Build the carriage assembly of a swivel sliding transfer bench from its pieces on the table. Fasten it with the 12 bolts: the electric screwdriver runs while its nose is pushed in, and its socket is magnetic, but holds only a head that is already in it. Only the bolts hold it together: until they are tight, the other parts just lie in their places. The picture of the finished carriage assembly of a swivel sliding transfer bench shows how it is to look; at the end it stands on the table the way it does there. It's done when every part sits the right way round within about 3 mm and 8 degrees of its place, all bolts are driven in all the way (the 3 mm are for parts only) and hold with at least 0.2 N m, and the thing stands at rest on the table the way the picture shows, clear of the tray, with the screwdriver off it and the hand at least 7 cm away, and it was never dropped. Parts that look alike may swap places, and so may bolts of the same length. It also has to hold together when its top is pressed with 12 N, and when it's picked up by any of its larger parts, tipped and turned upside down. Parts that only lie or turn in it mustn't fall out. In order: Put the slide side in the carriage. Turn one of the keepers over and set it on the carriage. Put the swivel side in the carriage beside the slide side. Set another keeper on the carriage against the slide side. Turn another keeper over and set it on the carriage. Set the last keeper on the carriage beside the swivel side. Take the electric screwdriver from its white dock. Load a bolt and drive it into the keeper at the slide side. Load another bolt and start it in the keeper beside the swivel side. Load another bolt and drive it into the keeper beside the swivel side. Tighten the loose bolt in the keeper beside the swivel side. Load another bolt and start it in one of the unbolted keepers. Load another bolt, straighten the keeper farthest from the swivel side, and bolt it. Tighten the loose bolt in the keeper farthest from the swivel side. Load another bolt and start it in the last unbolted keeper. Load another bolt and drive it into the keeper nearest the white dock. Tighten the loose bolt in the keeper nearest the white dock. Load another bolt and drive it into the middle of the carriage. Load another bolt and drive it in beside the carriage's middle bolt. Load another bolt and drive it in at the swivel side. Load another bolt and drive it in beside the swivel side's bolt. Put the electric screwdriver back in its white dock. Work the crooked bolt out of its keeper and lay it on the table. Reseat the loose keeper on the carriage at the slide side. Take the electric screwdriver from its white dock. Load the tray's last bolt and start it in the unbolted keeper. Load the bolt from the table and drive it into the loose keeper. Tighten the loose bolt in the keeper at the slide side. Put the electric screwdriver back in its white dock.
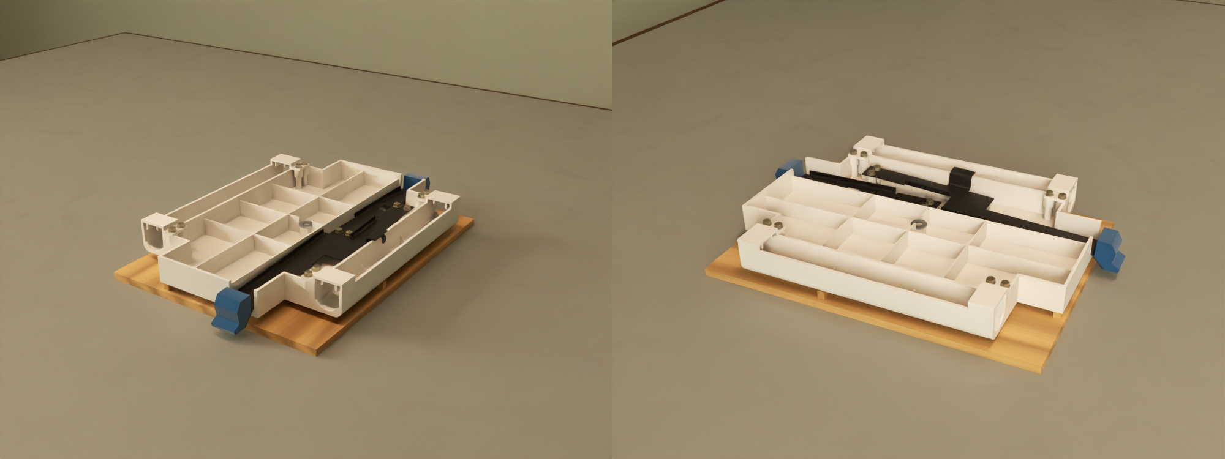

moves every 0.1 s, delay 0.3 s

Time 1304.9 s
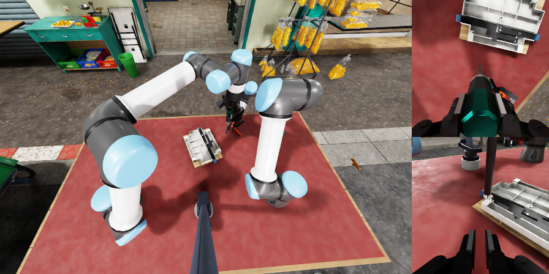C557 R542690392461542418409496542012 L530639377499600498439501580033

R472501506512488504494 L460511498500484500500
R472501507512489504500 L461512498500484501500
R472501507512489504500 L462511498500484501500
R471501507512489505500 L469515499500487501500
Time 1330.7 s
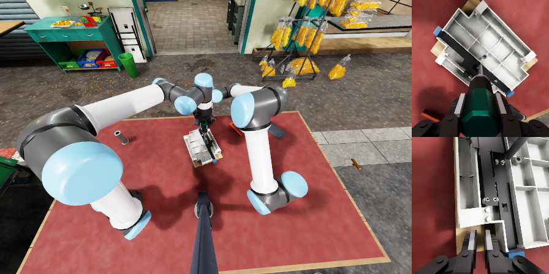C557 R499709406492582444408472472009 L498658375500600498411501545033

R501483500
R501471500
R504465500
R512464500502499500500
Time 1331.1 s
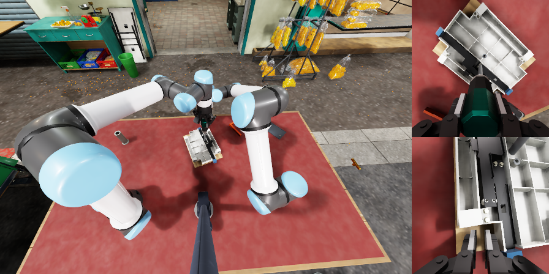C557 R500705406491582444408472472009 L498657375500600498411501545033

R524471499503498501500 L502494500
R537484497505497501500 L506484501
R547496496507496501500 L515477504
R550501495508496501500 L528480506
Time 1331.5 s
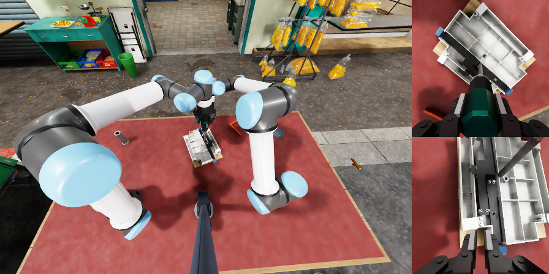C557 R505691406492584446409472470009 L499656375500600498411501545033

R549503495507496500500 L538485508
R550502495507496500500 L542486509
R551501495508496501505 L543486509
R550501496508496501500 L543487509
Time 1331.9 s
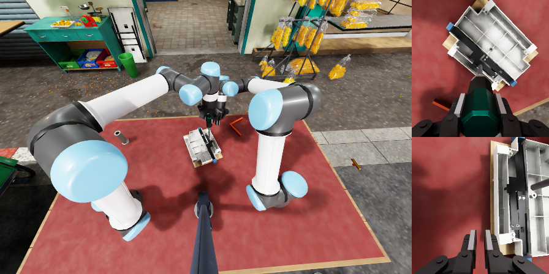C557 R526690403493589455411474462009 L510648378500600498411501545033

R550502497508496500496 L543487508
R549503497508496500500 L539488508
R551503496508496500500 L533489506
R550503496508496500500 L522493504
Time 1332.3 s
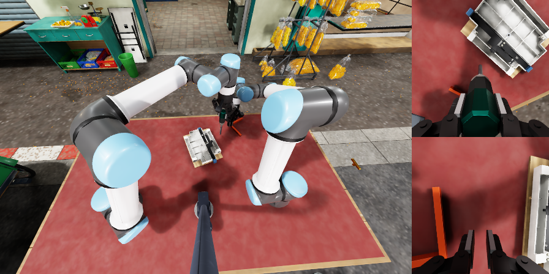C557 R548691401493594465414477454014 L528642381500600497411501545033

R550503496508496500500 L513495501
R550503495508496501500
R549503495508496501500
R551504496508496500505
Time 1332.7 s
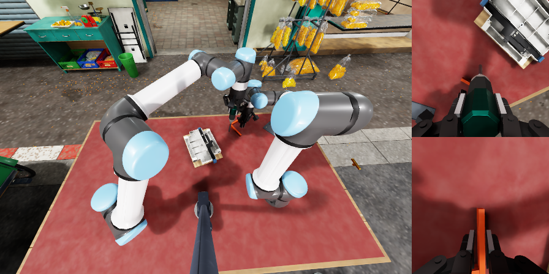C557 R571693400493597477417482447012 L539639383500600497411501545033

R550504496508497500503
R550503496508497500500
R549503497508496500500
R549503498507496500500
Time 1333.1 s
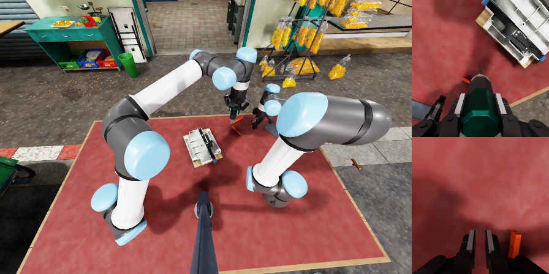C557 R593694397492599488421487441014 L539639383500600497411502545033

R550503498507496500500
R550503497508496500500
R551504496508496500505
R548506496507497501500
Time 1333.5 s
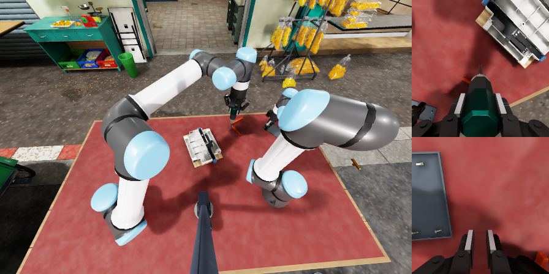C557 R615696396491600499424493435015 L539639383500600497411502545033

R542511497506497500500
R527520497504498500497
R512524498
R504522500501500499500
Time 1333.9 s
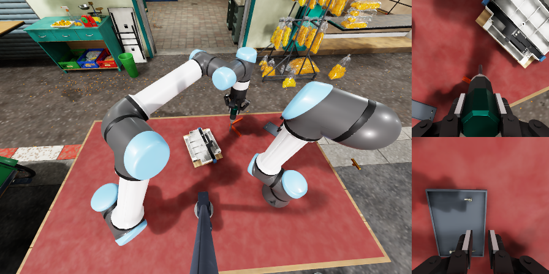C557 R637700394490599511428500430020 L539639383500600498411502545033

R501516501
R499507501
hold
hold
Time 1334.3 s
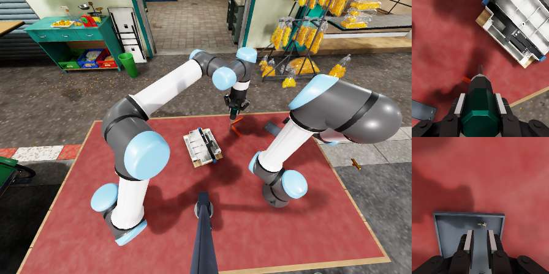C557 R639708394490599511429501430017 L539639383500600497411501545033

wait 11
R500501499
R499502498
R498504498
R499505499
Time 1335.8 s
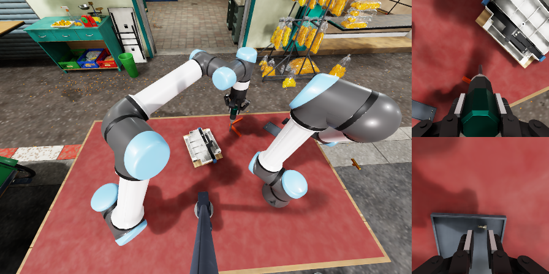C557 R639708394490599512428501430017 L539639383500600497411501545033

R500505500
R500504500
R500503500
R500503500
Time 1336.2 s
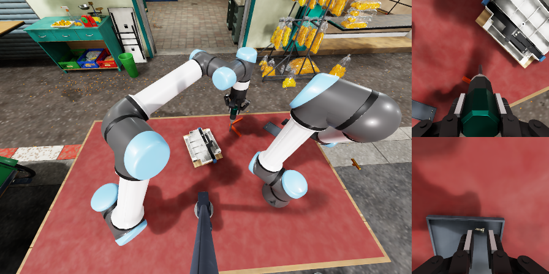C557 R638710393490599512428501430017 L539639383500600497411501545033

R500503500
hold
hold
R500502500
hold
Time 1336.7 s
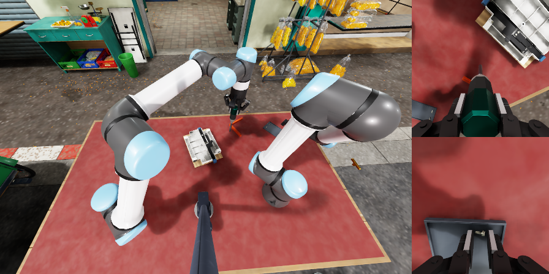C557 R638711393490599511428501430017 L539639383500600497411501545033

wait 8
R500502500500500500493
hold
R500503500
hold
hold
hold
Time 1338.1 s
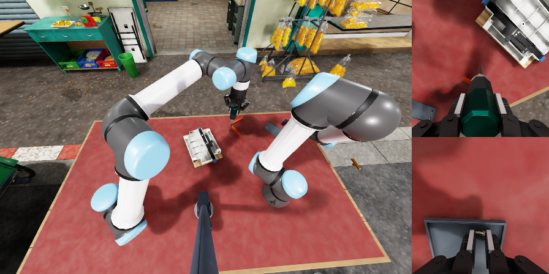C557 R638711393490599511428501430011 L539639383500600497411501545033

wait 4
R499502500
R499498500
R498494501501499500500
R497495503
R495500505
R497504504
R499505501500500500505
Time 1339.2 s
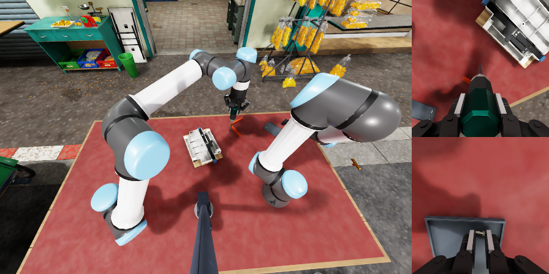C557 R638709394490599512429502430011 L539639383500600497411501545033

R500503500
R500501500
hold
R500500500
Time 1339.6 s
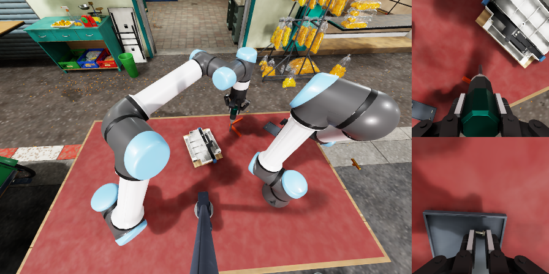C557 R637710395490599512429501430017 L539639383500600497411501545033

R500495500500501500500
R500490500500503500500
R500492500500508500500
R501497500500514500503
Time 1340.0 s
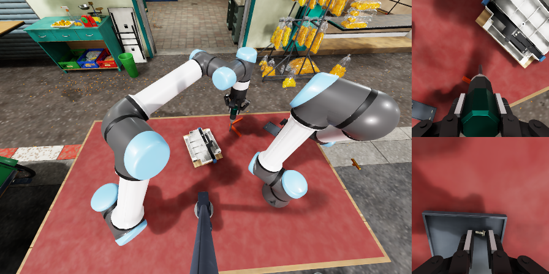C557 R637710395490599512429501430017 L539639383500600497411501545033

R501499501500517500500
R501500501500517500500
R501500500500518500495
R501500500500518500500
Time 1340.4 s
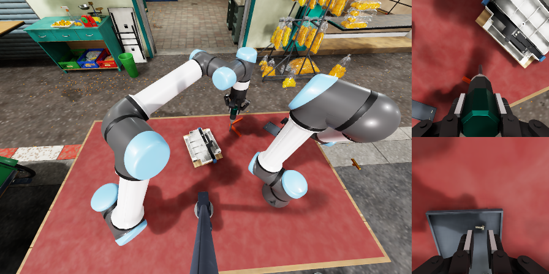C557 R637708395492599513419501442020 L539639383500600497411501545033

R501500501501518500500
R501500501501518500500
R501500500500517500500
R501499500500517500500
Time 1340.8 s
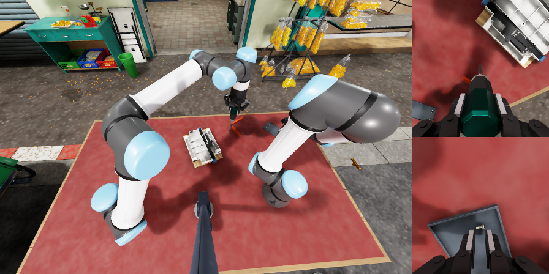C557 R637708395496599515406501465014 L539639383500600497411501545033

R501500500500517500500
R501500500500517500497
R501500500500518500507
R500500500500518500500
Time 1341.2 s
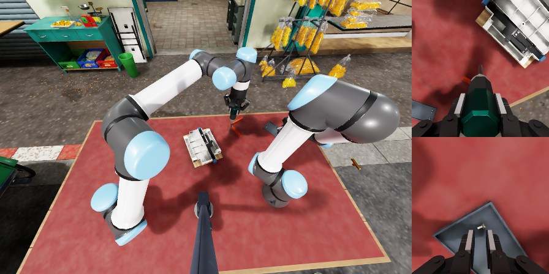C557 R638708395499599516400501492014 L539639383500600497411501545033

R500500500500517500500
R501500501501517499500
R502500501501518499500
R502500501500517500500
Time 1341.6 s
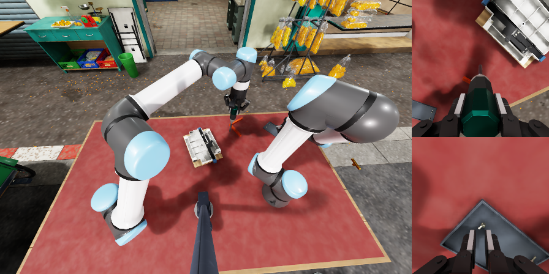C557 R638708395504599515402501522011 L539639383500600497411501545033

R501500501500517500503
R501500500500517500500
R501501500500518500500
R501501500500517500495
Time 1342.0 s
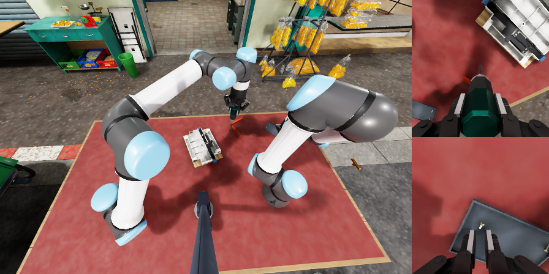C557 R639708396508599514410501544011 L539639383500600497411501545033

R500500500500514500500
R500499500500510500500
R500500500500505500500
hold
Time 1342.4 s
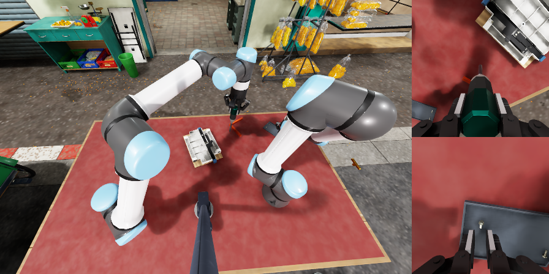C557 R639708396511599512425501566008 L539639383500600497411501545033

hold
hold
hold
hold
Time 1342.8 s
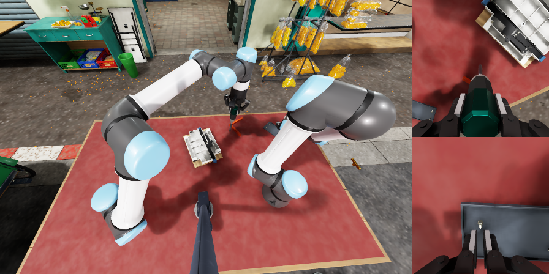C557 R639708396512599511429501571008 L539639383500600497411501545033

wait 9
R501501500
R501503500501500501500
R500504500501500502500
R500503500
R500502500
R500502500
hold
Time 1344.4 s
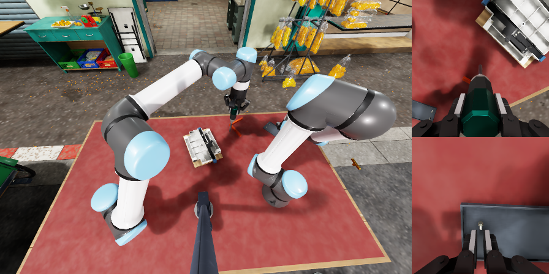C557 R639709396510599512429499571008 L539639383500600497411501545033

R500501500
R500502500
hold
R500502500
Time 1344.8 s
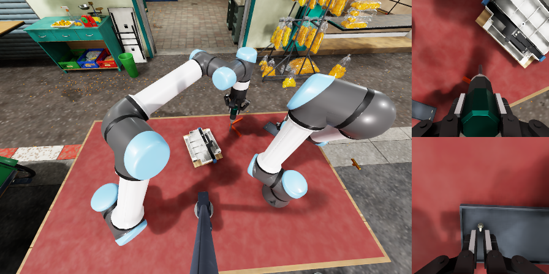C557 R639710396510599512429499571008 L539639383500600497411501545033

hold
R500501500
R500502500
hold
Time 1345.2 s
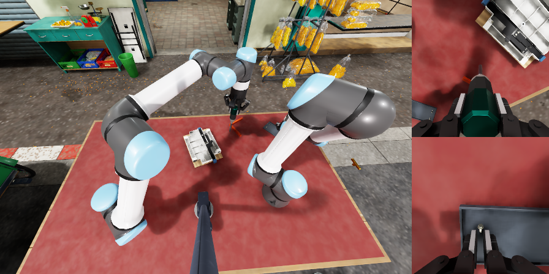C557 R639711396510599512429499571008 L539639383500600497411501545033

R500502500500500500492
hold
hold
hold
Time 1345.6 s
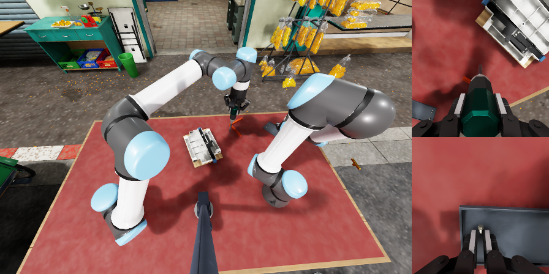C557 R639711396510599512429499571008 L539639383500600497411501545033

hold
hold
hold
hold
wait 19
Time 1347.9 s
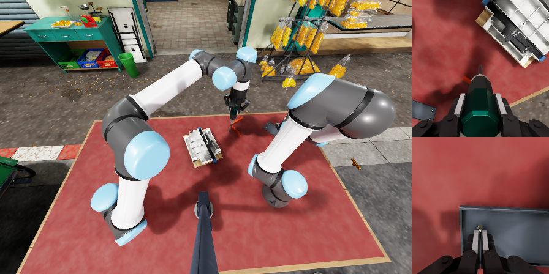C557 R639711396510599512429499571001 L539639383500600497411501545033

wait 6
R500499500
R500493500
R499481500
R496470500498500501500
R487469501495499503500
R474477501490497506500
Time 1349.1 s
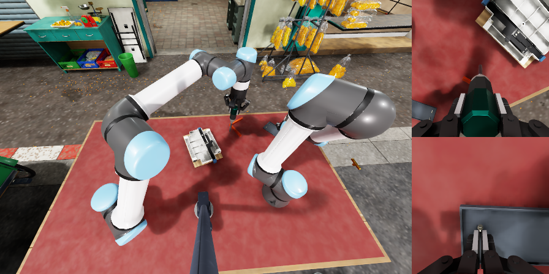C557 R639708395510599512429499571001 L539639383500600497411501545033

R464488500486496508500
R459494499484496509500
R457496499483496510500
R457496498484496510500
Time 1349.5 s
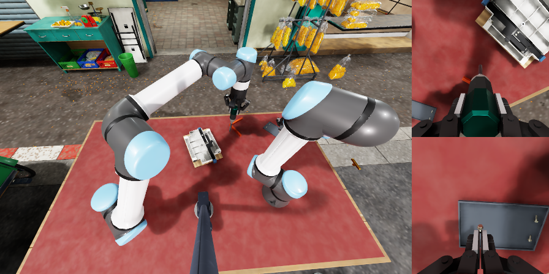C557 R631697396505600502427502569001 L539639383500600497411501545033

R458496498484497510500
R458497499484497510500
R457498500484497511500
R457498500484497511500
